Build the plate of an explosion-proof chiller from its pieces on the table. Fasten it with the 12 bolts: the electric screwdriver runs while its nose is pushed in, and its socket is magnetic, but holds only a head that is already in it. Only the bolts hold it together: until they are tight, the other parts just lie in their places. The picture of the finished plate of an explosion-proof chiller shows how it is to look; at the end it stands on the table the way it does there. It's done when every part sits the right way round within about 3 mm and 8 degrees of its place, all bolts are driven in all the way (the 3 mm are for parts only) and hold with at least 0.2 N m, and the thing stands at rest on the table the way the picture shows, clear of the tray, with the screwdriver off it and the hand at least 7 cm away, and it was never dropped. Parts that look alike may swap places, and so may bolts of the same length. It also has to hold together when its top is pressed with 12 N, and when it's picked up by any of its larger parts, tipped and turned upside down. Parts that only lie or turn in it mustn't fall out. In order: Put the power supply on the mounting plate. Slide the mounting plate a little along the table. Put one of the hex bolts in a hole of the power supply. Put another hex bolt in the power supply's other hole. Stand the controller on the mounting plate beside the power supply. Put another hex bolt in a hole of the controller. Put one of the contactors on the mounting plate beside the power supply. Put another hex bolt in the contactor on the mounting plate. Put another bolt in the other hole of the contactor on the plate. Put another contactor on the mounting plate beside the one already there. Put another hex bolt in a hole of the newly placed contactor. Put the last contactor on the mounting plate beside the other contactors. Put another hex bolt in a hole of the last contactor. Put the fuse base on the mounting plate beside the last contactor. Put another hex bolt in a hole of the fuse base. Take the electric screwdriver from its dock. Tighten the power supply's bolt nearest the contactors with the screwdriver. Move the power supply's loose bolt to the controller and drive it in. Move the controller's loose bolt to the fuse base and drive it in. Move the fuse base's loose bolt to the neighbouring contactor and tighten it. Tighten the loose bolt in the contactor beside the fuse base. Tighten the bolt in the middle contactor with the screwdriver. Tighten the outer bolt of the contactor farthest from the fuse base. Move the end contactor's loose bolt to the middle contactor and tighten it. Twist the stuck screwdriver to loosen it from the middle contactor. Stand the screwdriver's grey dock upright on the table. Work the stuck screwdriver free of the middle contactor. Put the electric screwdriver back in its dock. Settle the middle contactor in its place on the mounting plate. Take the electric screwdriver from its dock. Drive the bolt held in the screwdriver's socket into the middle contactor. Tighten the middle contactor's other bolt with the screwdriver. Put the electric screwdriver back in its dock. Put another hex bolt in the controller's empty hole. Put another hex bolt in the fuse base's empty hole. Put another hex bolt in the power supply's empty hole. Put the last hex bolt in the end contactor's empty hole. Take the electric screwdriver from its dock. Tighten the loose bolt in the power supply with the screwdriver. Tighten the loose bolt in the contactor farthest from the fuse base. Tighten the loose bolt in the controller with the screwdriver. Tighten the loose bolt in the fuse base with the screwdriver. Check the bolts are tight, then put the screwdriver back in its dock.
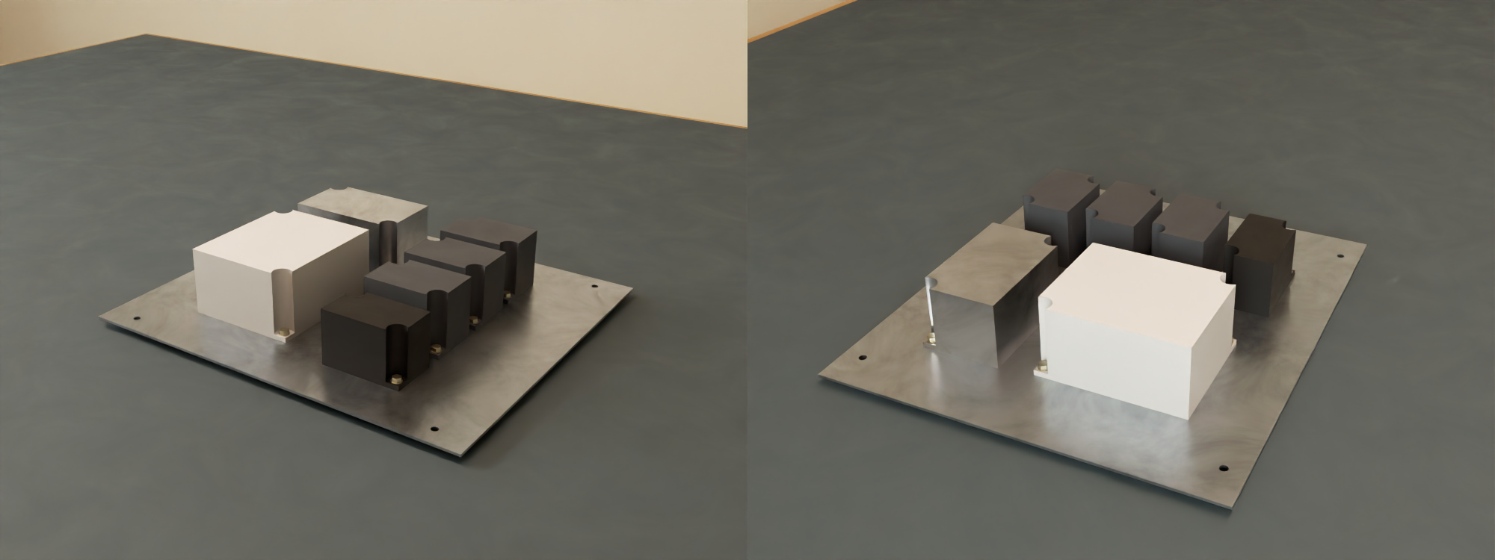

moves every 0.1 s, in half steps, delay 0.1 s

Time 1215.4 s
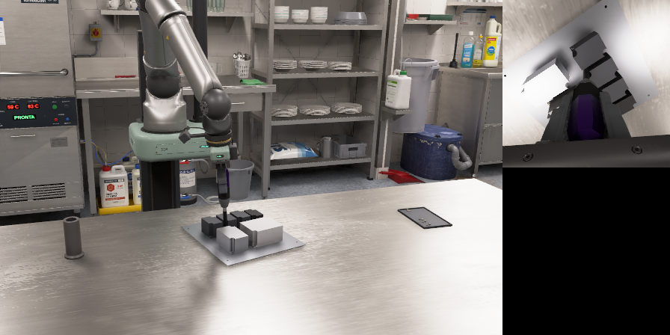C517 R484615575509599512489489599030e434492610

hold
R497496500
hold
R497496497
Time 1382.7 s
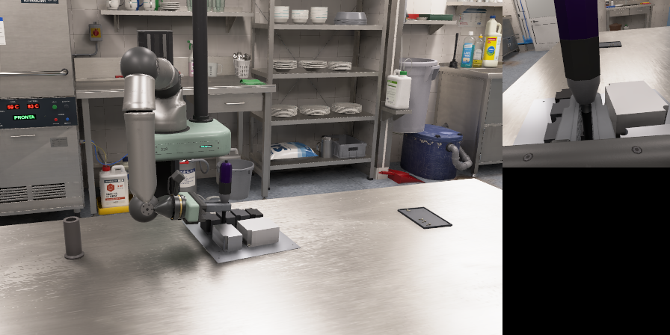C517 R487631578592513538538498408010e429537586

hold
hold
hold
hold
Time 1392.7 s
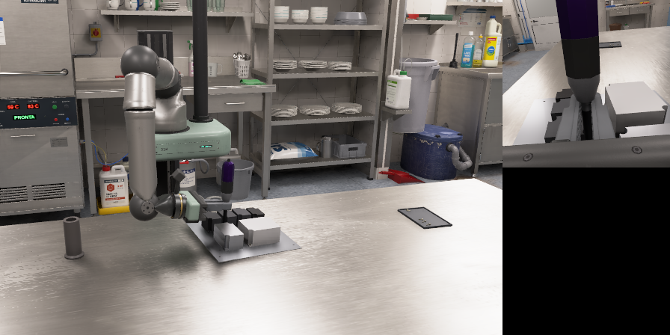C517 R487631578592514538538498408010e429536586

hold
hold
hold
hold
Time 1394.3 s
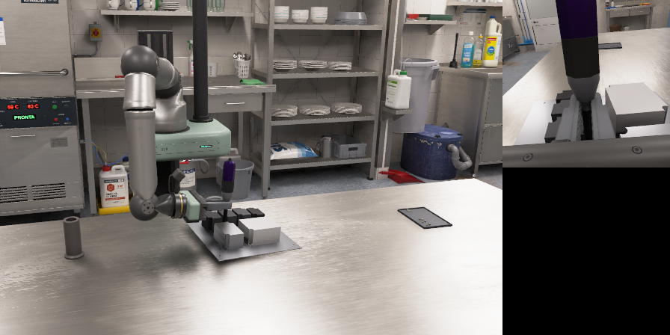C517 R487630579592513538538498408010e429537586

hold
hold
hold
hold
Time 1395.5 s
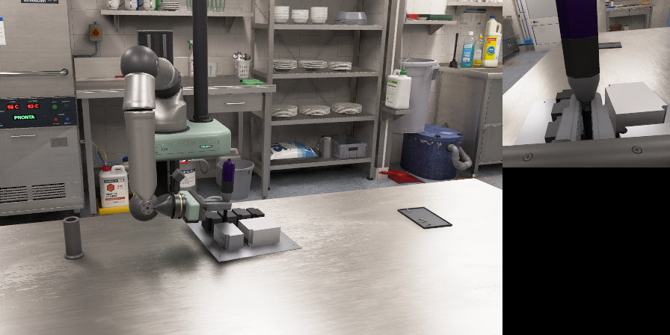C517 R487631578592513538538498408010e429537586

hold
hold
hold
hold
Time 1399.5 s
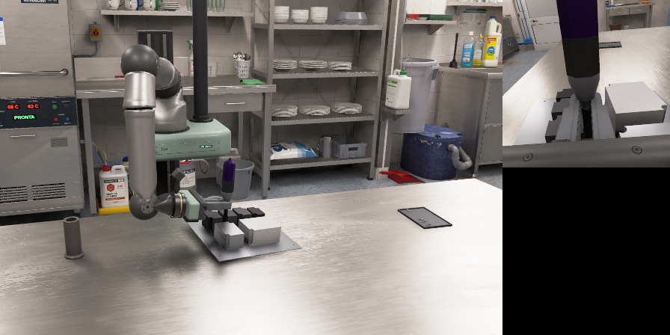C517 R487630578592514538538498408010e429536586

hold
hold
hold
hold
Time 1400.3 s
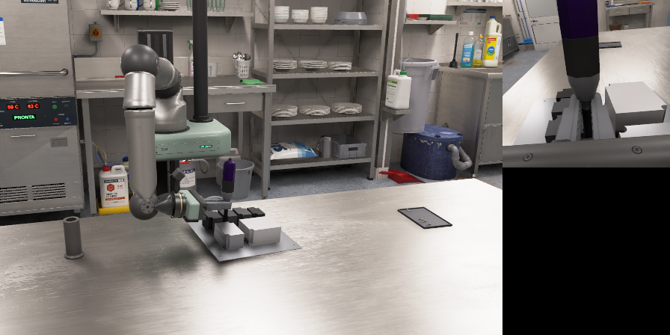C517 R487630578592514538538498408010e429536586

hold
hold
hold
hold
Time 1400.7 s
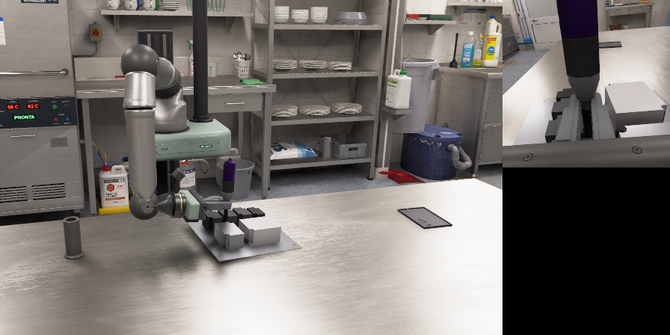C517 R487630578592514538538498408010e429536586

hold
hold
hold
hold
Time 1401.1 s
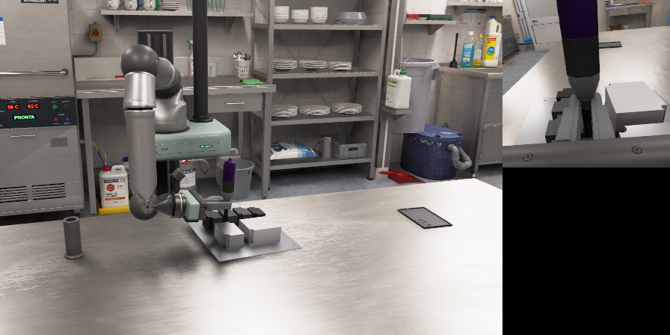C517 R487630578592514538538498408010e429536586

hold
hold
hold
hold
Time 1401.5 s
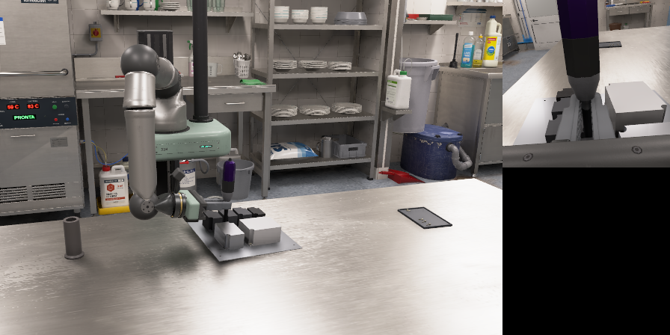C517 R487630578592514538538498408010e429536586

hold
hold
hold
hold
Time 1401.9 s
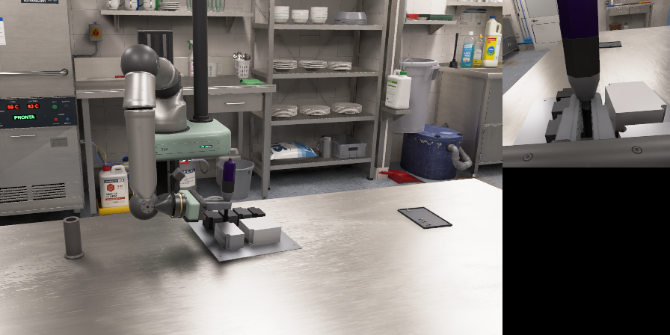C517 R487630578592514538538498408010e429536586

hold
hold
hold
hold
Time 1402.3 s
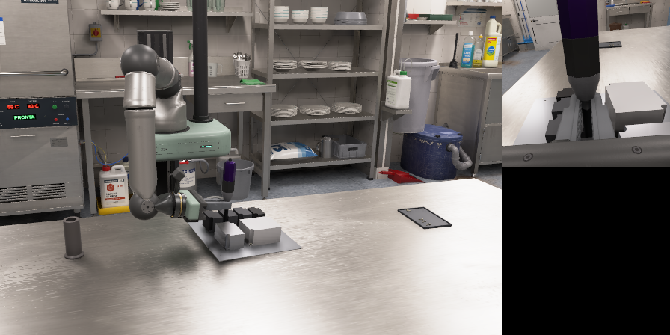C517 R487630578592514538538498408010e429536586

hold
hold
hold
hold
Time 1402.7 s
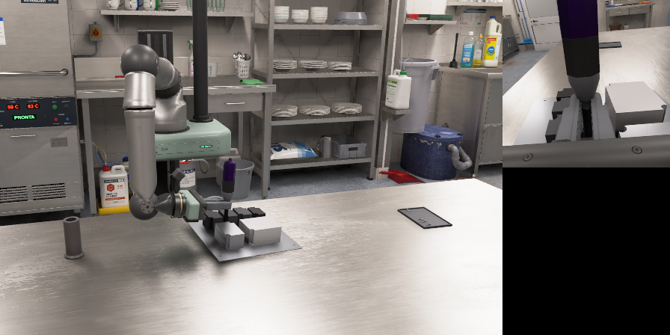C517 R487630578592514538538498408010e429536586

hold
hold
hold
hold
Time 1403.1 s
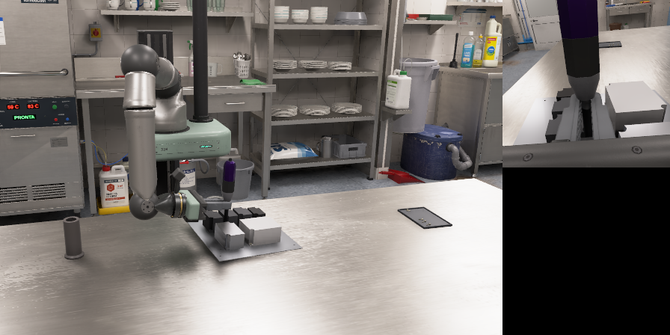C517 R487630578592514538538498408010e429536586

hold
hold
hold
hold
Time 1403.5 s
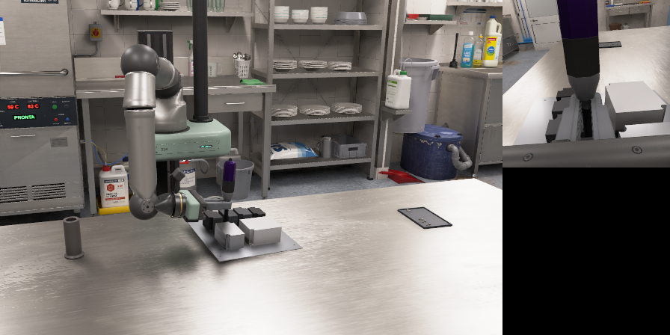C517 R487630578592514538538498408010e429536586

hold
hold
hold
hold
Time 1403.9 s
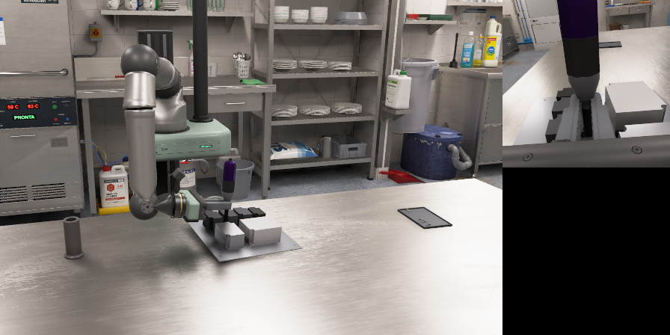C517 R487630578592514538538498408010e429536586

hold
hold
hold
hold
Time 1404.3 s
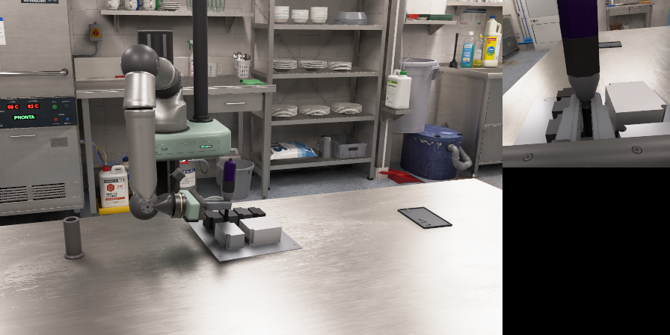C517 R487630578592514538538498408010e429536586

hold
hold
hold
hold
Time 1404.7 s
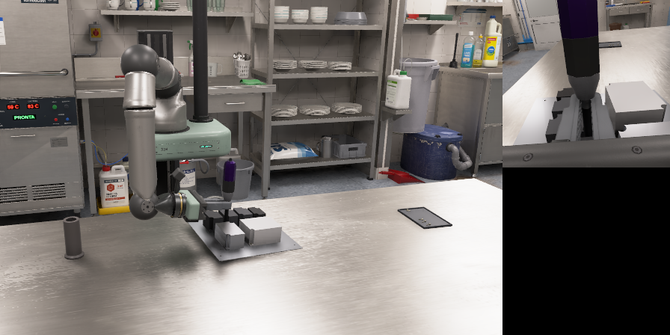C517 R487630578592514538538498408010e429536586

hold
hold
hold
hold
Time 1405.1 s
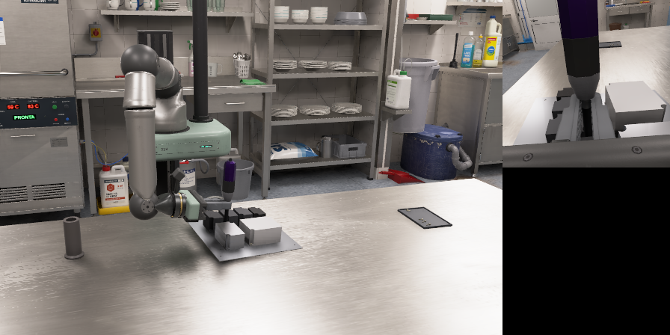C517 R487630578592514538538498408010e429536586

hold
hold
hold
hold
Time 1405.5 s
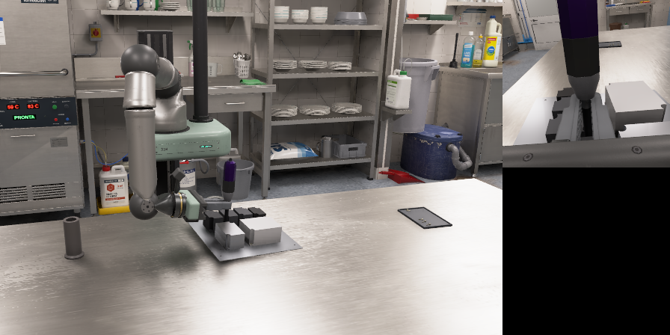C517 R487630578592514538538498408010e429536586

hold
hold
hold
hold
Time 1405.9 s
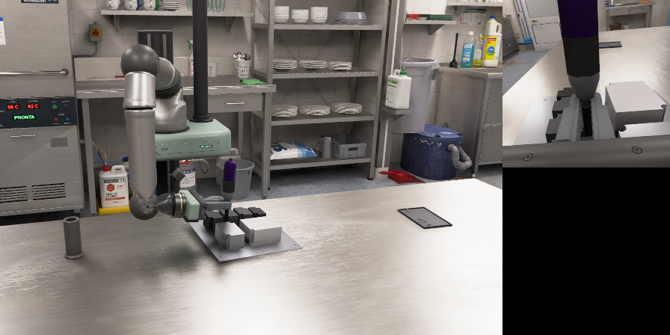C517 R487630578592514538538498408010e429536586

hold
hold
hold
hold
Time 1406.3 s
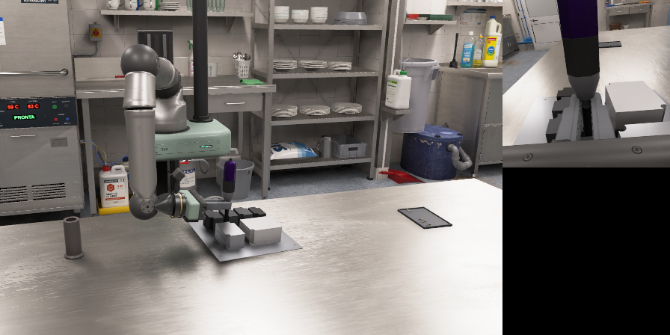C517 R487630578592514538538498408010e429536586

hold
hold
hold
hold
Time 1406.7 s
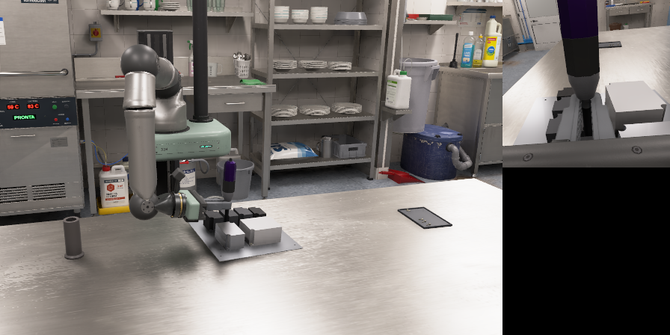C517 R487630578592514538538498408010e429536586

hold
hold
hold
hold
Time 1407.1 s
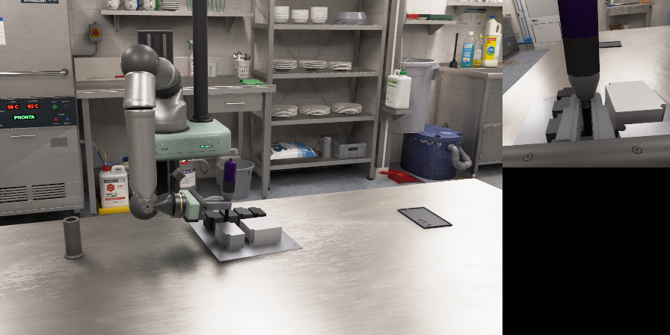C517 R487630578592514538538498408010e429536586

hold
hold
hold
hold
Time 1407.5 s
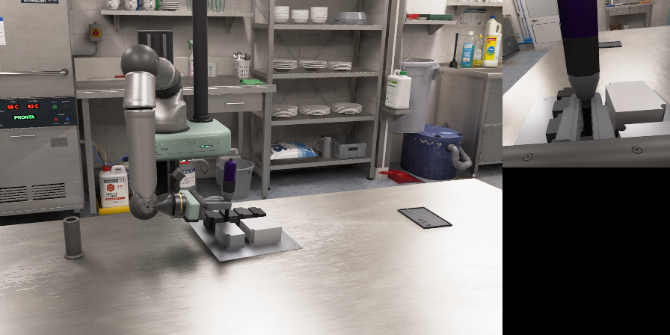C517 R487630578592514538538498408010e429536586

hold
hold
hold
hold
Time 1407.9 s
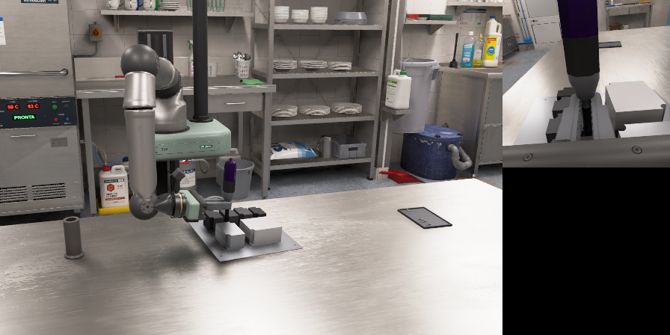C517 R487630578592514538538498408010e429536586

hold
hold
hold
hold
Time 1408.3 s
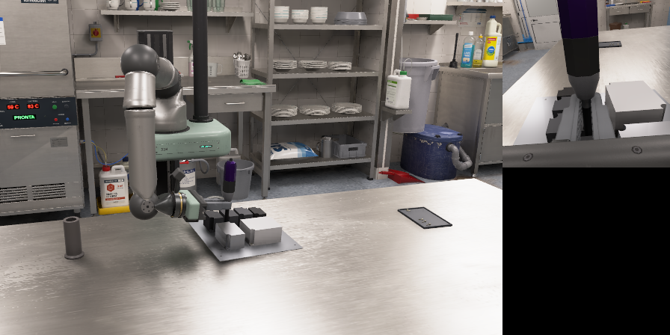C517 R487630578592514538538498408010e429536586

hold
hold
hold
hold
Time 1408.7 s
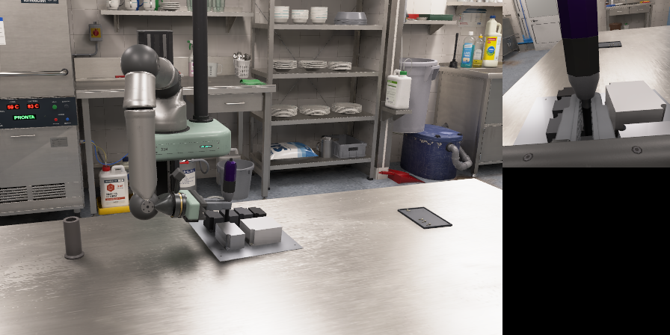C517 R487630578592514538538498408010e429536586

hold
hold
hold
hold
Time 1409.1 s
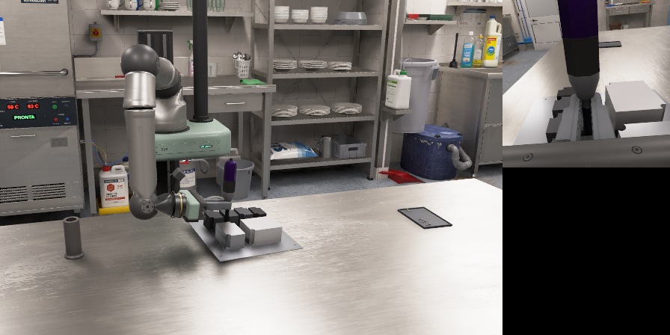C517 R487630578592514538538498408010e429536586

hold
hold
hold
hold
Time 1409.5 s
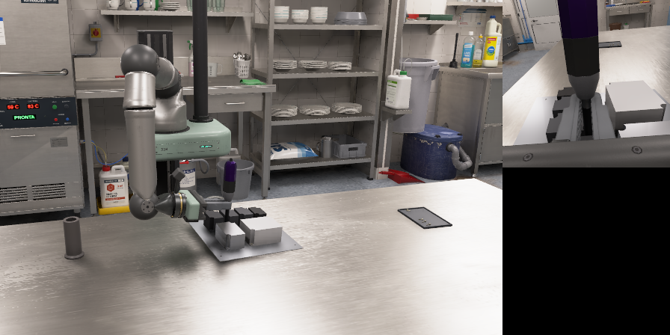C517 R487630578592514538538498408010e429536586

hold
hold
hold
hold
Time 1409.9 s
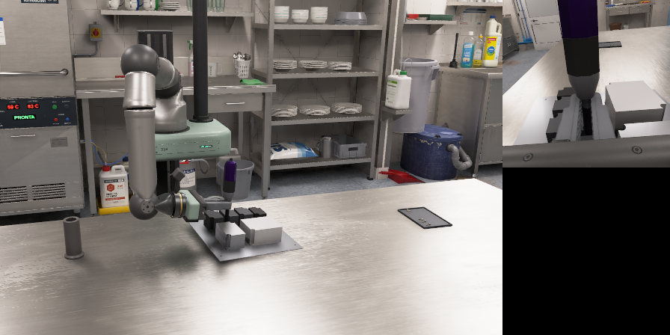C517 R487630578592514538538498408010e429536586

hold
hold
hold
hold
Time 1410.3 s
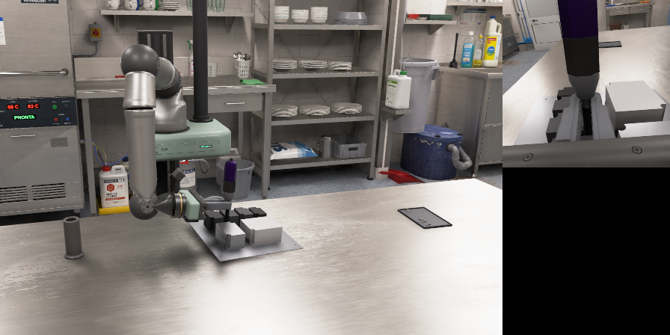C517 R487630578592514538538498408010e429536586

hold
hold
hold
hold
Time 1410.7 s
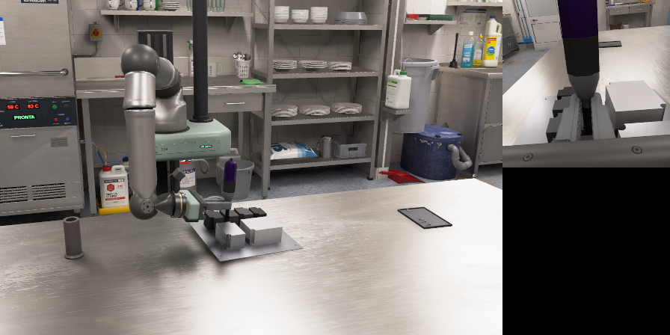C517 R487630578592514538538498408010e429536586

hold
hold
hold
hold
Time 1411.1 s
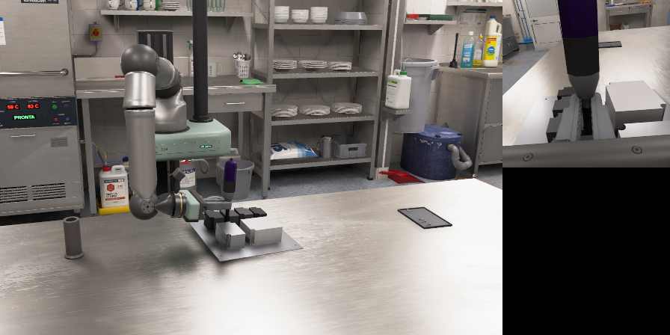C517 R487630578592514538538498408010e429536586

hold
hold
hold
hold
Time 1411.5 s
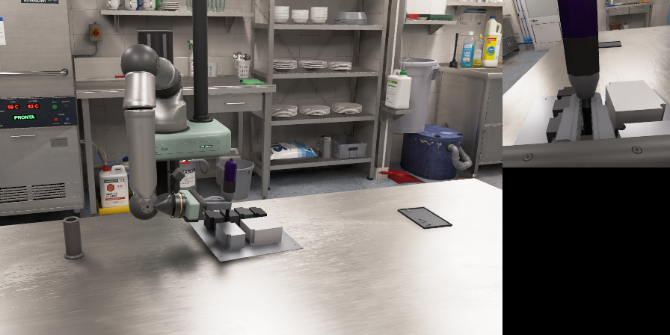C517 R487630578592514538538498408010e429536586

hold
hold
hold
hold
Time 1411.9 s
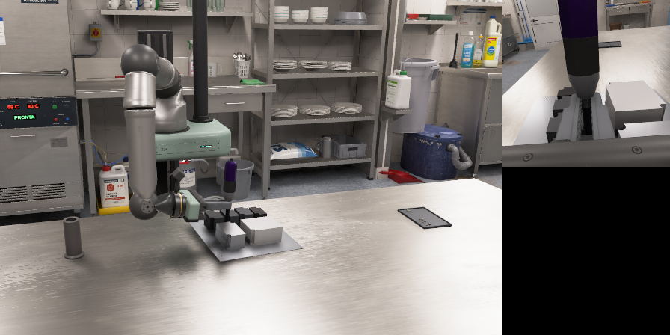C517 R487630578592514538538498408010e429536586

hold
hold
hold
hold
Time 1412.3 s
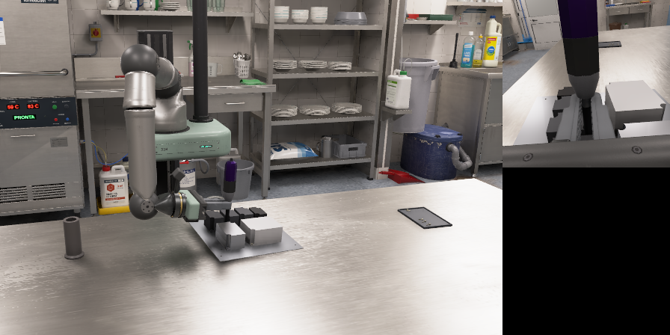C517 R487630578592514538538498408010e429536586

hold
hold
hold
hold
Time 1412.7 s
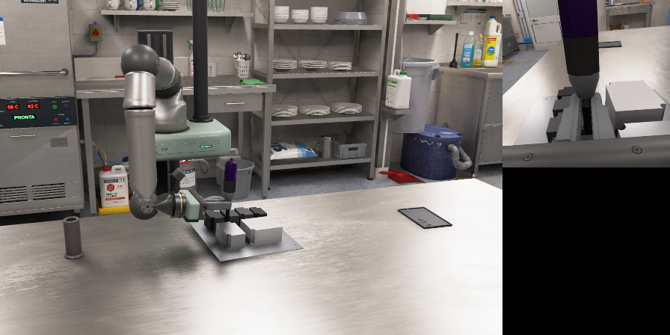C517 R487630578592514538538498408010e429536586

hold
hold
hold
hold
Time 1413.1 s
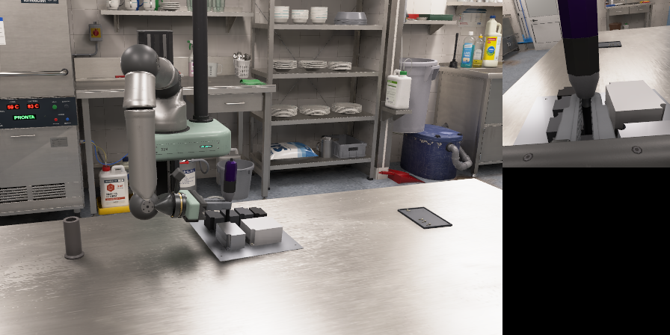C517 R487630578592514538538498408010e429536586

hold
hold
hold
hold
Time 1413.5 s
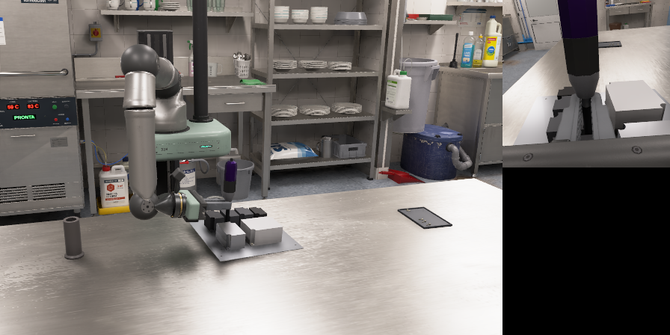C517 R487630578592514538538498408010e429536586

hold
hold
hold
hold
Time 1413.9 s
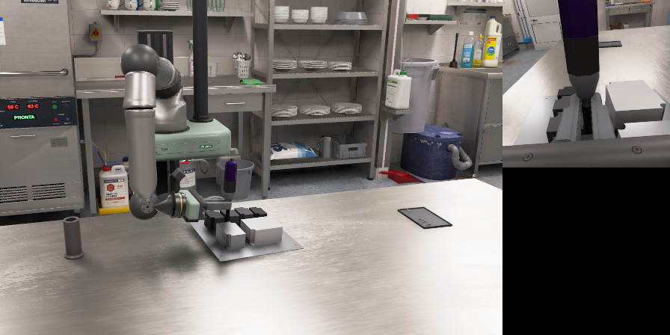C517 R487630578592514538538498408010e429536586

hold
hold
hold
hold
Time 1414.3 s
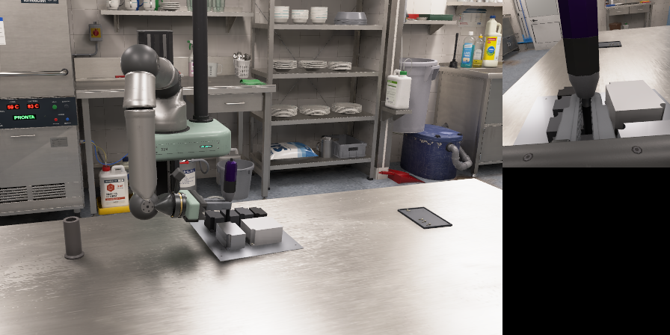C517 R487630578592514538538498408010e429536586

hold
hold
hold
hold
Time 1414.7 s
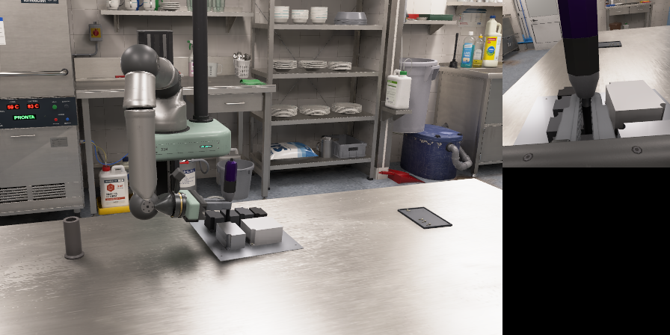C517 R487630578592514538538498408010e429536586

hold
hold
hold
hold
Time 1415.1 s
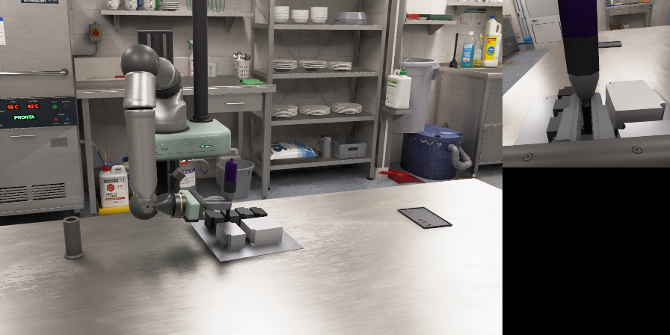C517 R487630578592514538538498408010e429536586

hold
R500496500
R500498500e504508499
R501500502
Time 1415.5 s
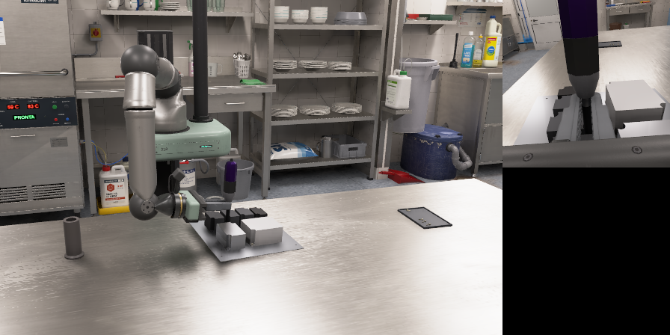C517 R487631578592514538538498408010e429536586

R501502502
R501504502
R503506500
R506508500
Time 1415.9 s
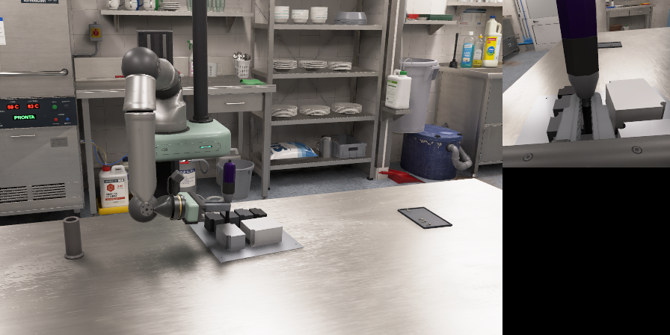C517 R486632579592513538539497408010e429538585

R506508500
R507506499
R506508498
hold
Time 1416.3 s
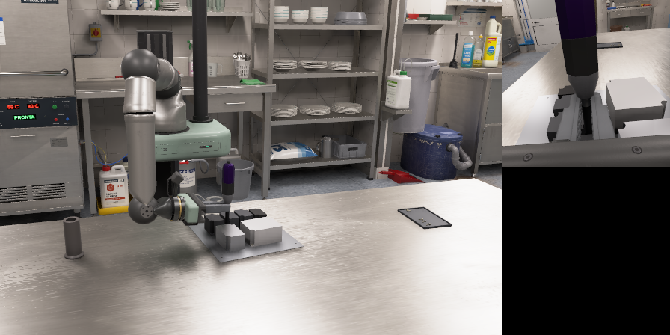C517 R486632579592512538539497408010e429539585

hold
hold
hold
hold
